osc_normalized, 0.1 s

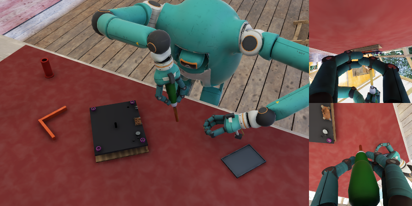R 490 54 239, -5 23 -97, -78 60 18, 19, tips 0 -18 145, 12 19 146, -12 16 146. L 424 174 69, 22 -84 -49, 97 17 15, 0, tips 0 4 128, 12 -3 129, -12 -4 130. Base. Camera 1152 301 918, -64 -31 -70, -44 90 1

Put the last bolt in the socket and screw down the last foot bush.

[0.000, 0.000, 0.000, 0.000, 0.000, 0.000, 0.94, 0.000, 0.000, 0.000, 0.000, 0.000, 0.000, 0.000, 0.000, 0.000, 0.050, -0.107, 0.024, -0.076, -0.201, -0.066, 1.00, 0.000, 0.000, 0.000, 0.000, 0.000, 0.000, 0.000, 0.000, 0.000, 0.000, 0.000, 0.000]
